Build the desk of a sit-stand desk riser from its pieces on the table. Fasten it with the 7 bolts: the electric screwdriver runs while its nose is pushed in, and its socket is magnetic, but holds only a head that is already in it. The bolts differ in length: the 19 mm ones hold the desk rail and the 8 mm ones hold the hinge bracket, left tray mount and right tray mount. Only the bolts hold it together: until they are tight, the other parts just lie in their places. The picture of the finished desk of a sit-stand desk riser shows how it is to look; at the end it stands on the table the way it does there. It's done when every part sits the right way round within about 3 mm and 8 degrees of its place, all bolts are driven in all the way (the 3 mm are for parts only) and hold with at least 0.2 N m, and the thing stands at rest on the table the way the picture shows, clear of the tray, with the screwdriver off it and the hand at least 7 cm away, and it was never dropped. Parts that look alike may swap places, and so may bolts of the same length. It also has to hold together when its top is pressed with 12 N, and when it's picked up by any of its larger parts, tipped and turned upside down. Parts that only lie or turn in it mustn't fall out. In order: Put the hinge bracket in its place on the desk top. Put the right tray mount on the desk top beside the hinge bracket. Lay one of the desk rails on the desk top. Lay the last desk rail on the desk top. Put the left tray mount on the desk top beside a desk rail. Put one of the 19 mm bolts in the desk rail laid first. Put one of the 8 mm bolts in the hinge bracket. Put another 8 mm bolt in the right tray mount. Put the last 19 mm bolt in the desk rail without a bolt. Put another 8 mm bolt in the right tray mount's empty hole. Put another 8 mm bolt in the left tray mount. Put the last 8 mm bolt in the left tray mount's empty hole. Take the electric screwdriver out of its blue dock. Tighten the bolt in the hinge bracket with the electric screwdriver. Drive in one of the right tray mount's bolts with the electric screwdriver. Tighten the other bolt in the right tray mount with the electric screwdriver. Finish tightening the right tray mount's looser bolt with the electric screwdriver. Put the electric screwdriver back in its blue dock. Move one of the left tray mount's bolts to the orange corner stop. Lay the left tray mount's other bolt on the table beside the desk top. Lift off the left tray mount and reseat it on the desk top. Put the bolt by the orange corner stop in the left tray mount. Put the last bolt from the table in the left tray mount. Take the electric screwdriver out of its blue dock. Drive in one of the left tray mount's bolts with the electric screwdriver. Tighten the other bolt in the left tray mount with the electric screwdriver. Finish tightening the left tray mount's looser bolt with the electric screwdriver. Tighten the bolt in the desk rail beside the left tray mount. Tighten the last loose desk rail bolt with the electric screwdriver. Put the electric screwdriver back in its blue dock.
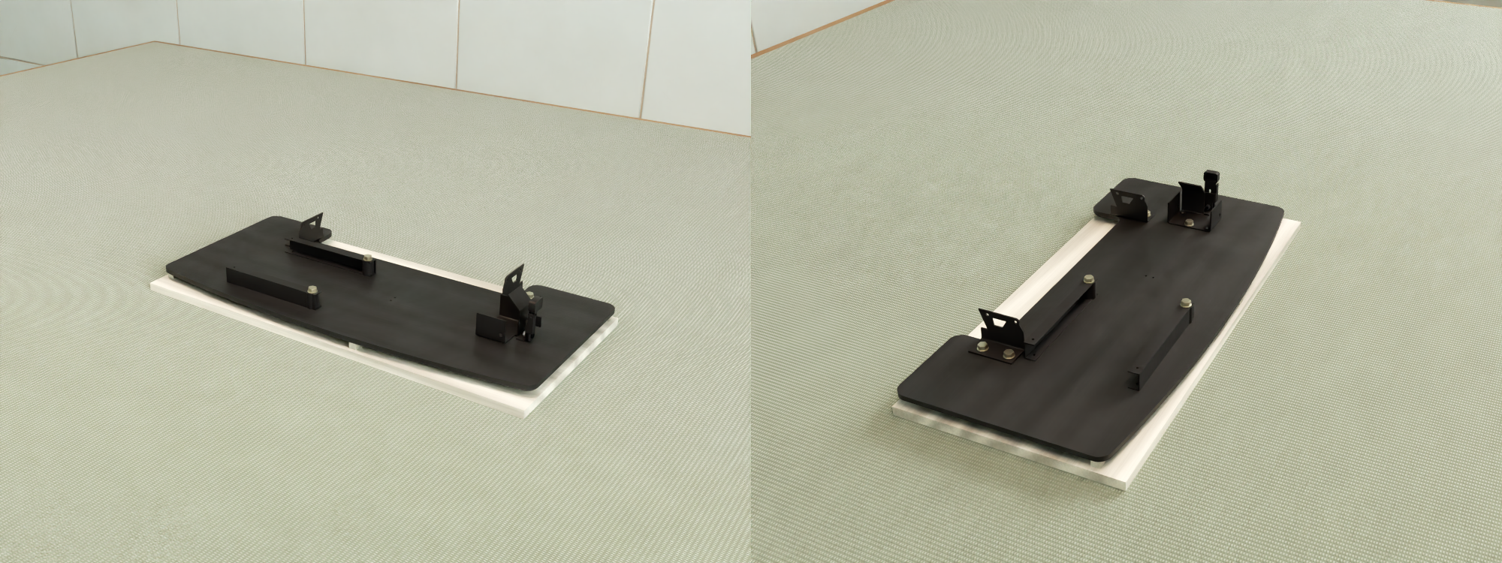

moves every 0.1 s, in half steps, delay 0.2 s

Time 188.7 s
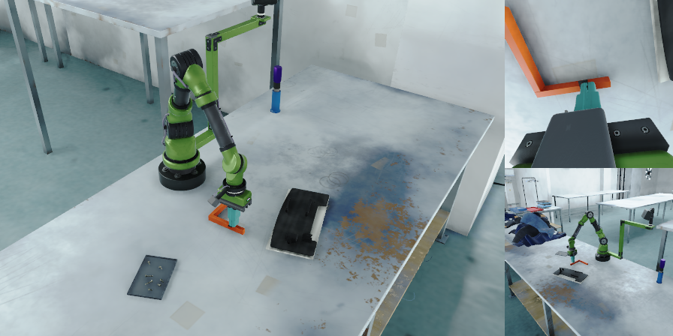C534 R489740531500600501586501448000e455624568

R519456509500504500500
R547454519500516500500
R575462531500530500500
R587478539500544500500
R591492540500556500500
